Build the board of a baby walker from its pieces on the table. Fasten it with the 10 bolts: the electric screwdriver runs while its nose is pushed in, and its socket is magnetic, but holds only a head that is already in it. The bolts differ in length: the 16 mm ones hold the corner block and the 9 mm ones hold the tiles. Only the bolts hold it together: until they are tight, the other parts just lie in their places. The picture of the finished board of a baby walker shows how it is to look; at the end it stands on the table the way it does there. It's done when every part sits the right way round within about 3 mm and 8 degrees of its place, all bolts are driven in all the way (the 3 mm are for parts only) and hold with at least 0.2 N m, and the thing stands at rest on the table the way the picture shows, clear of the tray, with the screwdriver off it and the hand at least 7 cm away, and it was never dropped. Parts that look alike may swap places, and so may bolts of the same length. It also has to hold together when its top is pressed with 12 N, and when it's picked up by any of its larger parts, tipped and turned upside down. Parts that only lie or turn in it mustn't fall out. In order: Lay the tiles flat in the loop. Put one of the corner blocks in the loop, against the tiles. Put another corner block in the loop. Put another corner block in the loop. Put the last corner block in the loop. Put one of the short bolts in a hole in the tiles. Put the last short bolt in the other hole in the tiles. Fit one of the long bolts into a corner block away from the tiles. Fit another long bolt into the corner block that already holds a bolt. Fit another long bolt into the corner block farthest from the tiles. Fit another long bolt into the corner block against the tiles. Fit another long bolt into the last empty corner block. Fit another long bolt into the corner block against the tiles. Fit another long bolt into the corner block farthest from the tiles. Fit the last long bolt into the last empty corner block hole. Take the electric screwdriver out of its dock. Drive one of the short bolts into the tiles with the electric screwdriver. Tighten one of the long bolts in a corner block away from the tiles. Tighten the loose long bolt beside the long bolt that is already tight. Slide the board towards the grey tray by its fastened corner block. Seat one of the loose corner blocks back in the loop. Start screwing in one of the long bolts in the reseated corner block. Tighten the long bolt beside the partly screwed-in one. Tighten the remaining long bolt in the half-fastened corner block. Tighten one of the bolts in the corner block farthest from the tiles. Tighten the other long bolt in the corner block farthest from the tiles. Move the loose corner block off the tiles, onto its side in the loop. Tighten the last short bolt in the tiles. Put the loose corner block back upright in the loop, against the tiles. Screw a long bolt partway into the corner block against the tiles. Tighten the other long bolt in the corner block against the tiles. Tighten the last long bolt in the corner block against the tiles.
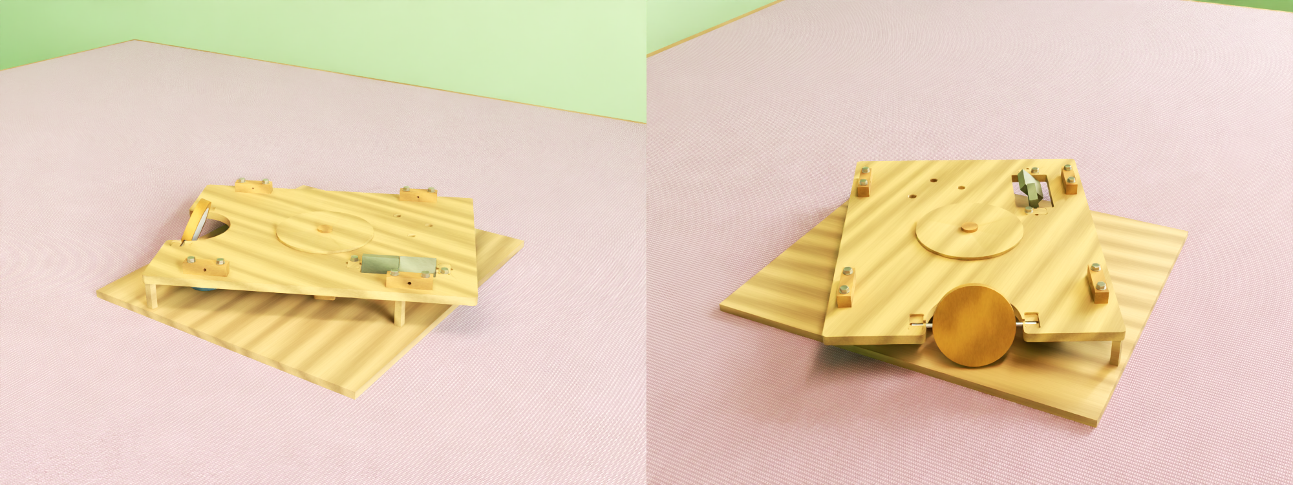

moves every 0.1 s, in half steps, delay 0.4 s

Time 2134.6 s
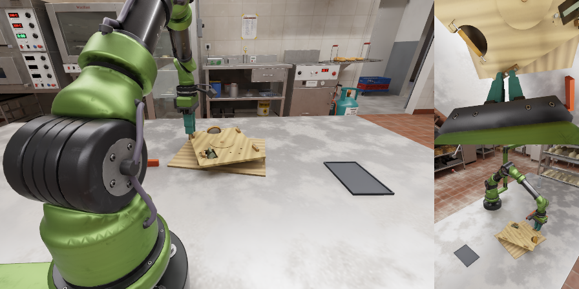C526 R470570415500600500491500400014e476477346

R501502499500454500497
R503502500500474500500
hold
hold
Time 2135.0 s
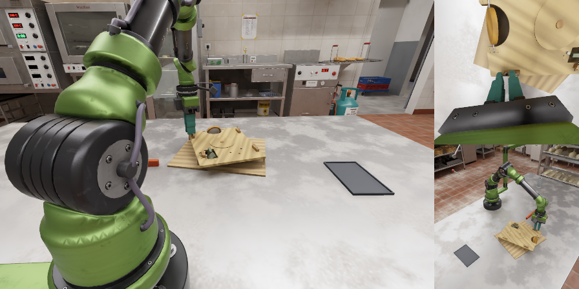C526 R470570414500600501545500411017e479477345

hold
R500500500500500500497
hold
hold
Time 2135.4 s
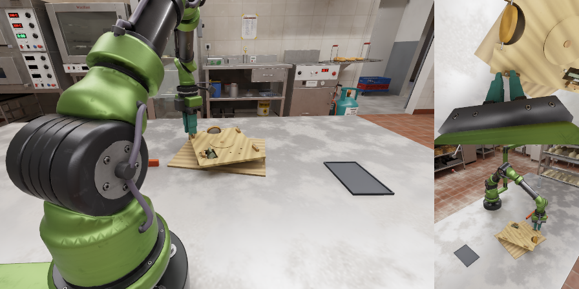C526 R471570414500600501564501423016e481477345

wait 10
R500500500500500500497
R500500500500500500508
hold
R500500500500500500497
hold
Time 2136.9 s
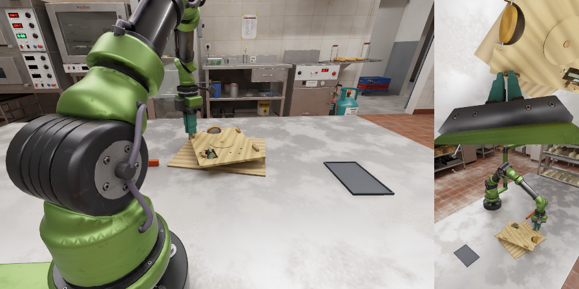C526 R471570414500600501564501423011e481477345

hold
hold
R500500500500500500508
hold
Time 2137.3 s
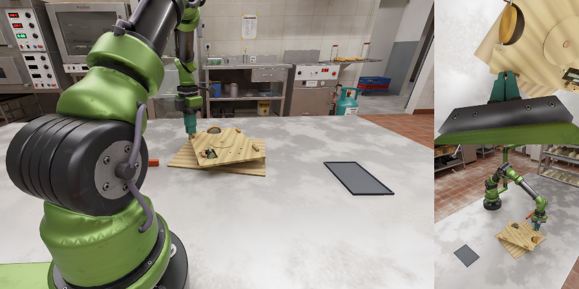C526 R471570414500600501564500423009e481477345

R497500500500512500500
R496500502500528500500
R497500503500548500500
R497502503500566500500
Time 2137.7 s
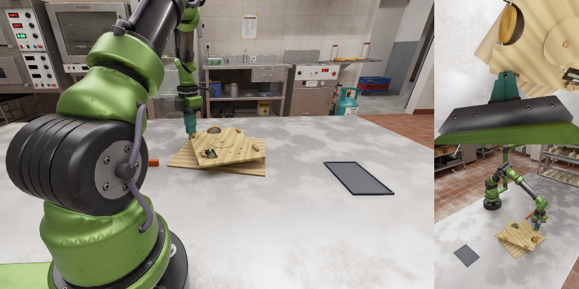C526 R471570414500600500564500423005e481477345

R499500504500576500500e492500503
R499500504500578500500
R500500506501576501500
R500500506501576501500
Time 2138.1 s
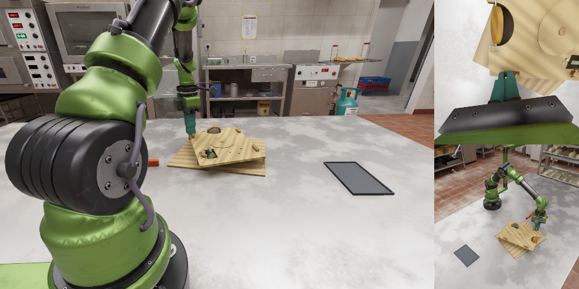C526 R471570414500600500548500412005e479477346

R500500506500578500500
R500500506501578499500
R502500507501578499500
R503500506500578500500
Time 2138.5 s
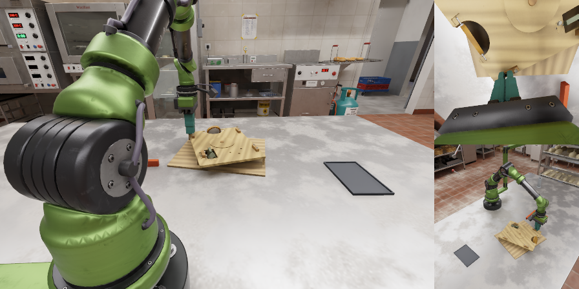C526 R470571415500600500487500401005e477477346

R504500504500578500500
R506498503501576499500
R506498503501576499500
R506500503500578500500
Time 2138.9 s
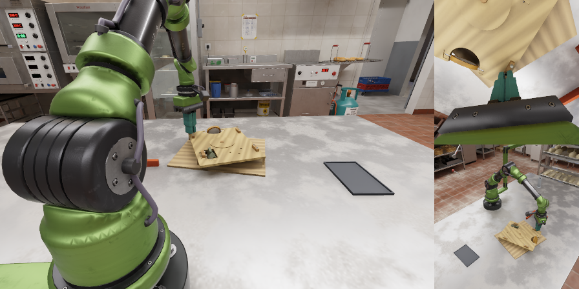C526 R471571416500600500435500424005e473477347

R507502501500578500500
R507502501500578500500
R507502498501578499500
R507502498501578499500
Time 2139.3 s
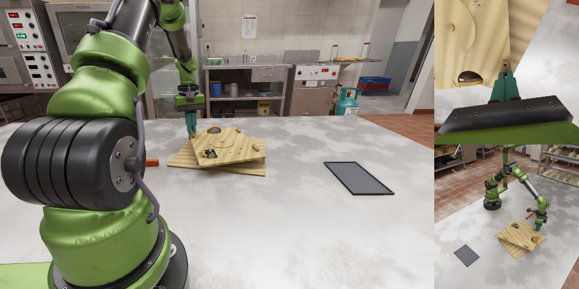C526 R471570416500600500404500471005e470477347

R504500498500576500500
R504500498500576500500
R503500497500578500500
R501502496500578500500
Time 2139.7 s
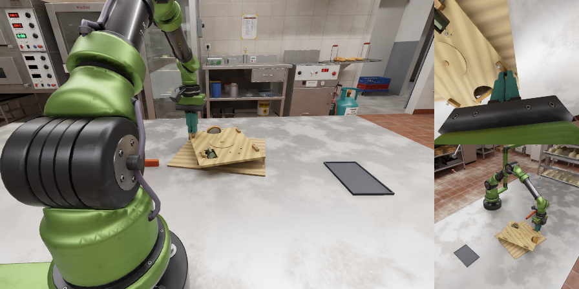C526 R472571417500600500402500521006e466477348

R501502496500578500500
R500500497500578500500
R498500496500578500500
R498500496500576500500
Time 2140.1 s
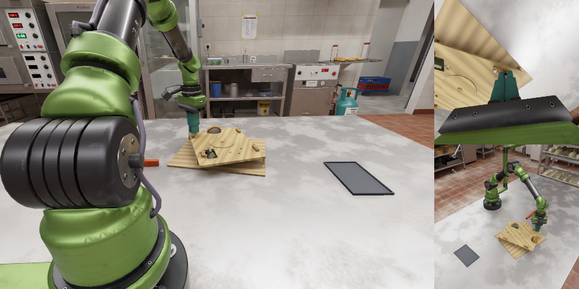C526 R473571416500600500435500576005e463477348

R499500499501566501500
R499500499501550501515
R499500499500530500506
hold
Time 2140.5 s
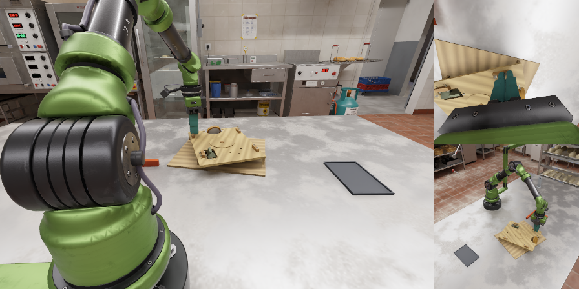C526 R474571415500600500486500599006e458477348

hold
hold
R500502497500500500497
hold
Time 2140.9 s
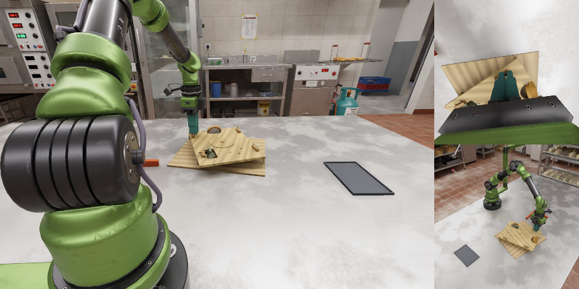C526 R474571414500600500518500598005e455477348

R500500500500488500500
R500500503500472500500
R500498503500452500497
R502498504500434500500
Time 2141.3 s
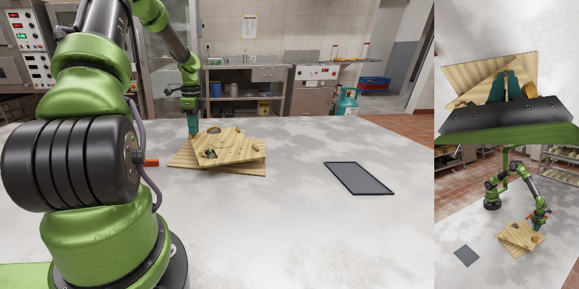C526 R473571414500600500518500598011e455477348

R499500504500424500500
R500502503500424500500
R499500504500424500500
R497498506500422500500
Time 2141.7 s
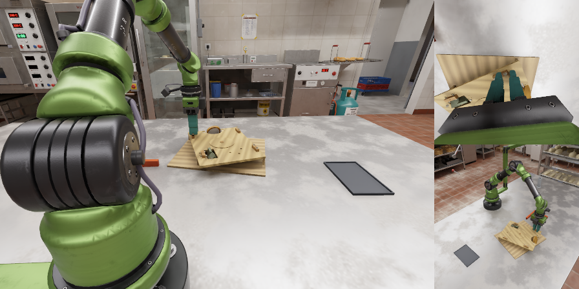C526 R473571415500600500492500600017e457477348

R496500504500422500500
R497500503499422499500
R497500500499422499503
R497502500500424500500
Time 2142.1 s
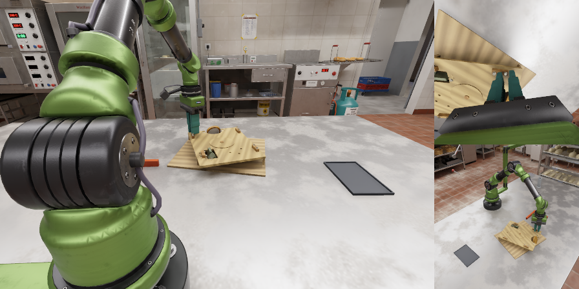C526 R473571416500600500440500580014e461477348

R497502500500424500500
R496500502500422500497
R496498502500422500500
R496500502500422500500
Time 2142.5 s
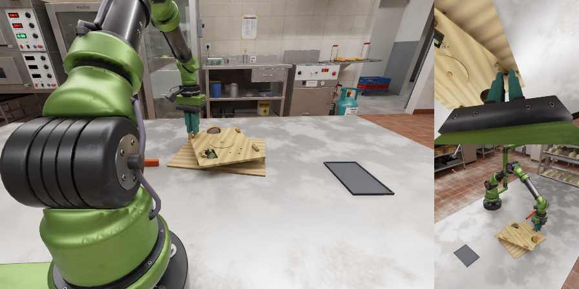C526 R472571416500600500406500534014e465477348

R497500500500422500500
R497500497500422500500
R497500497500424500500
R497500497500424500500
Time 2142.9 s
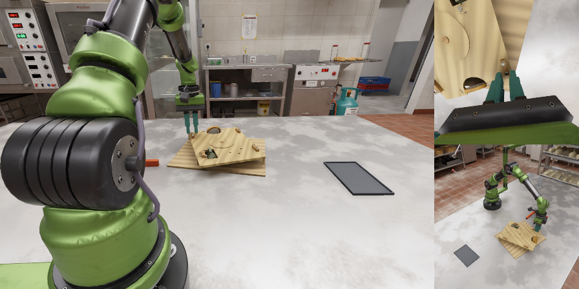C526 R472571417500600500403500478017e468477348

R497500497499422499500
R498498496499422499500
R498498496500422500503
R500500494500422500500
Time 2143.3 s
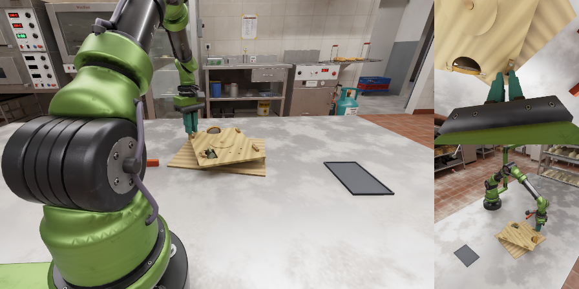C526 R471571416500600500430500428014e472477347

R500500494500424500500
R500500494500424500500
R501500496500422500503
R501500496500422500497
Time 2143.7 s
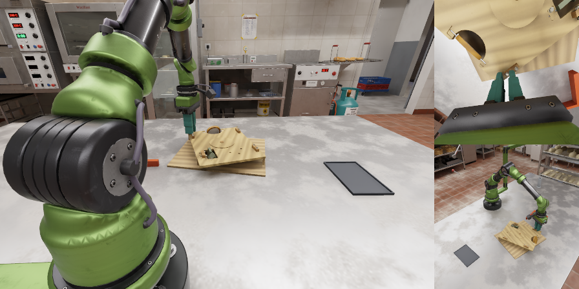C526 R470571415500600500481500402014e475477347

R503500497500434500500
R501500499500450500500
R500500500500470500500
hold
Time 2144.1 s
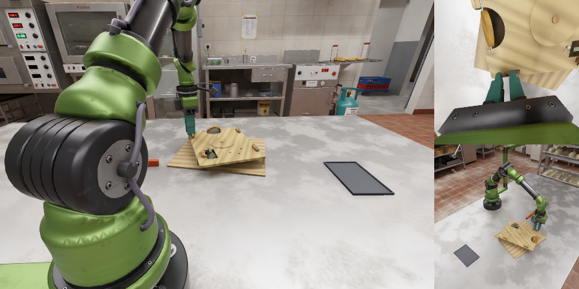C526 R471570414500600500537500407017e479477346

hold
hold
hold
R500500500500500500503
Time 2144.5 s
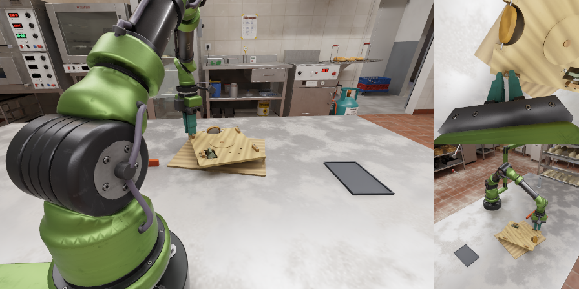C526 R471571414500600500564500423014e481477345

hold
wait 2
R500500500500500500497
hold
hold
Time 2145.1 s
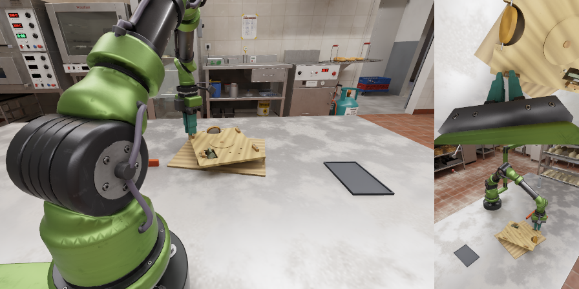C526 R471570414500600501564500423016e481477345

hold
hold
hold
hold
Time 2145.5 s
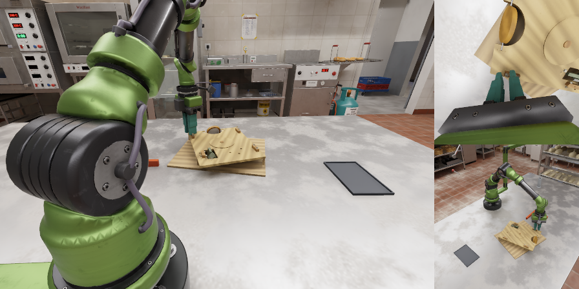C526 R471570414500600501564500423014e481477345

hold
R500500500500500500503
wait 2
R500500497500500500497
R498500496
R498500496500508500500
R499502499500520500500
R499500501500536500500
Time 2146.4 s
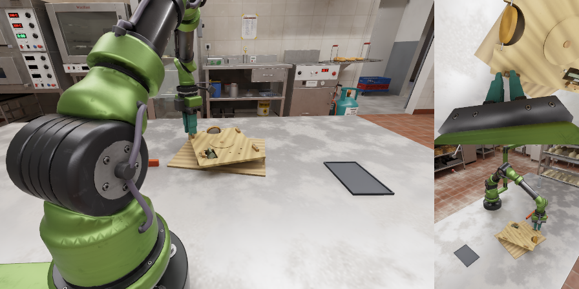C526 R471570414500600501564500423017e481477345

R500500503500552500500
R497500503500562500500
R499500504500564500500
R499500504500566500503
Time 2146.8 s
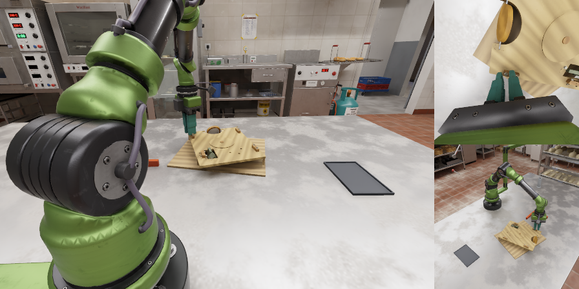C526 R470571413500600501559500419014e481477345

R499500504500566500500
R499500504500564500500
R500500503500564500497
R501500501500564500500
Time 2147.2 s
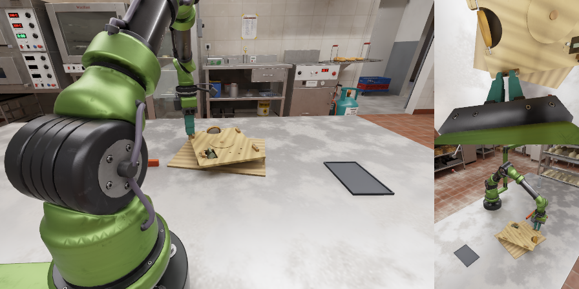C526 R470571414501600501520500402014e478476346

R503500503500566500500
R503500503501558501500
R503500500500544500497
R503500500500528500500
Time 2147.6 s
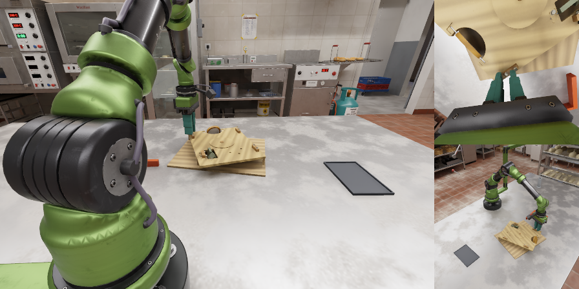C526 R470571415501600500473500404017e474476346

R501500499
R503502497500504500500
R504500498
R504500498
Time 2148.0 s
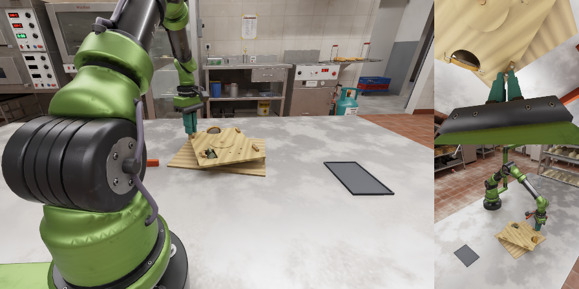C526 R471571415501600500436501423011e472476347

R503500497
hold
hold
hold
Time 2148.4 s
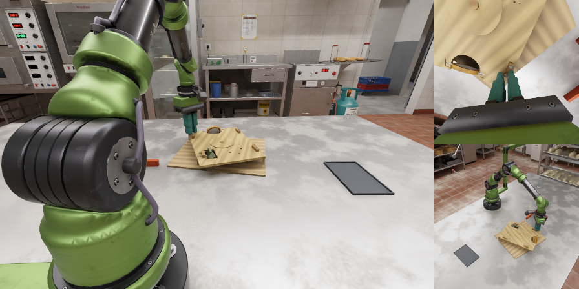C526 R471571415501600500431500427011e472476346

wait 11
R501500499
hold
hold
hold
hold
hold
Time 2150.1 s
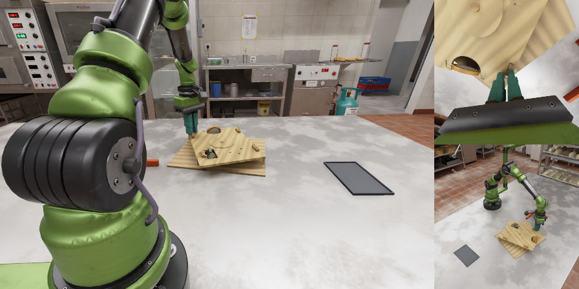C526 R472571414501600500432501427011e472476346

hold
hold
hold
hold
hold
hold
R500500500500500500489
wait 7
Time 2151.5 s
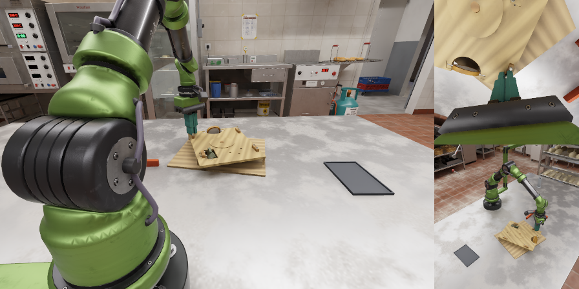C526 R472571414501600500432500427005e472476346

hold
hold
hold
R499502499
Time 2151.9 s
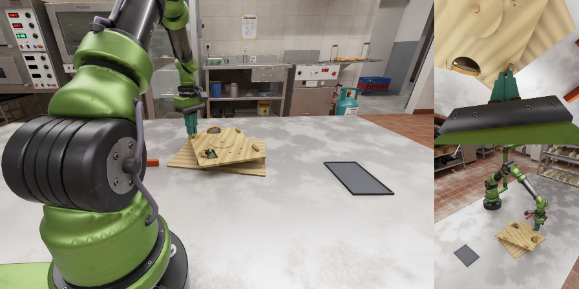C526 R472571414501600500432500427005e472476346

R500504497
R500506497
R498510496
R500512494
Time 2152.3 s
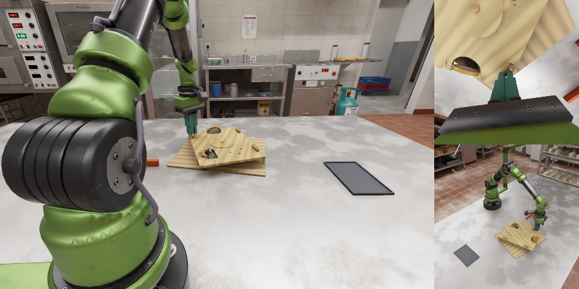C526 R472571414501600500432500427005e472476346

R500516494
R500518492
R500522492
R500524492
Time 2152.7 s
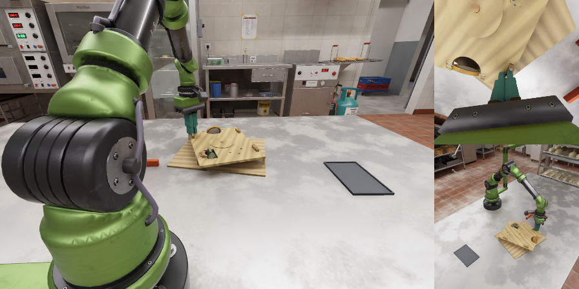C526 R472571414501600501432501427005e472475346

R501526493
hold
hold
hold
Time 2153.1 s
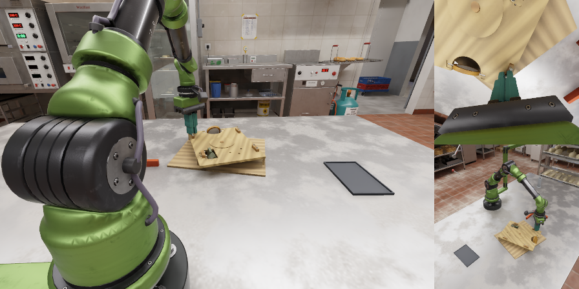C526 R472571414501600501432502427005e472475346

hold
hold
hold
R500528492
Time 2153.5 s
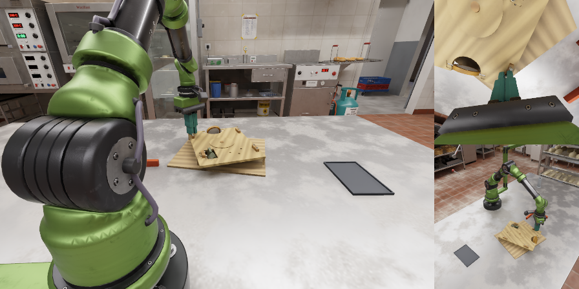C526 R472571414501600501432502427005e472475346

R500530492
hold
R501532490
hold
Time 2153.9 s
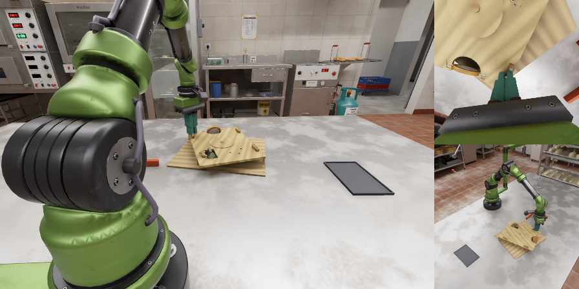C526 R472571414501600501432502427005e472475346

hold
hold
hold
hold
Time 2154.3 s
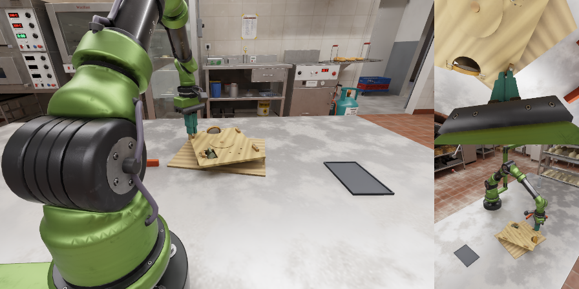C526 R472571414501600502432502427005e472475346

R501532490496506502500
R501532490496516502500
R501532490497526500500
R501532490497530500500
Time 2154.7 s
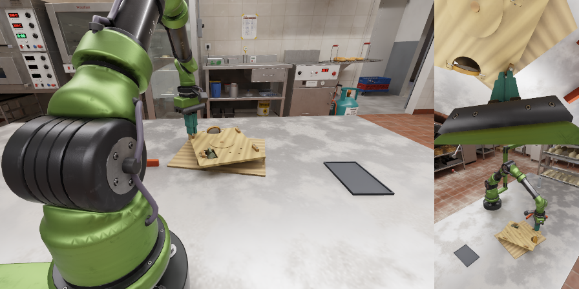C526 R472571414501600502432502427005e472475346

R500530492496530502500
R500530492496530502500
R500530492497530500500
R500532492497530500500
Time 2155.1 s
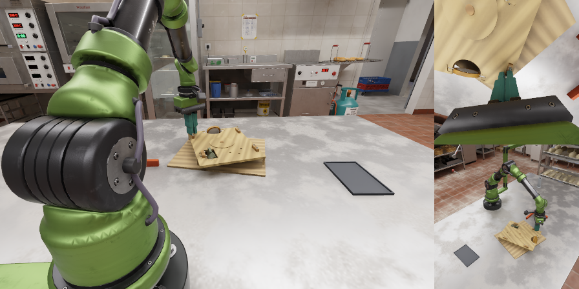C526 R472571414501600502427502432005e471475346

R500532492496532502500
R500532492496532502500
R500532492497530500500
R500532492496530499500
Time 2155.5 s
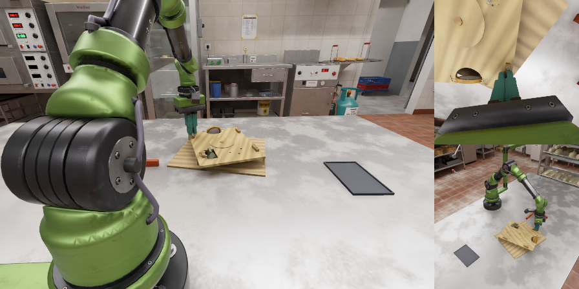C526 R472571414501600502413502451005e470475346

R500532492496530502500
R499532489496530502500
R501532490497530500500
R501530490496530499500
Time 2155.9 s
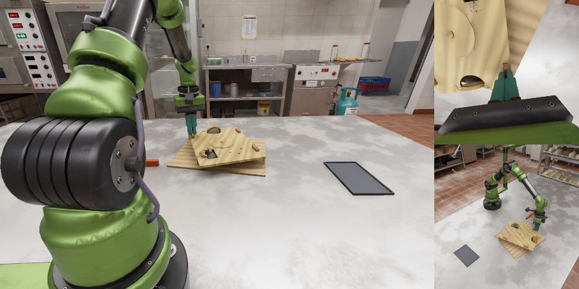C526 R472571414501600502404501470005e469475346

R501530490496530502500
R501530490496530502500
R501530490496530502500
R501530490496532499500
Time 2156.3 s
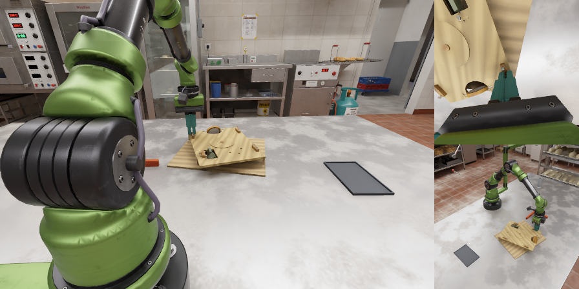C526 R472571414501600502400501491005e467475346

R501530490496532499500
R502530491496532502500
R504530490496526502500
hold
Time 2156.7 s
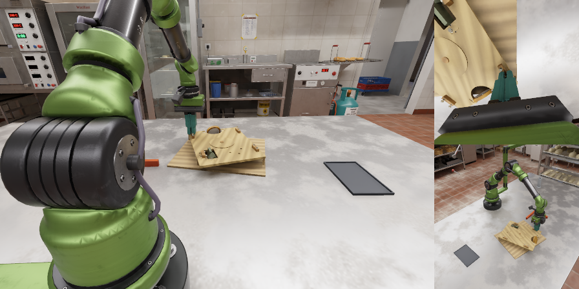C526 R472571414500600502401500511005e466475346

hold
hold
hold
hold
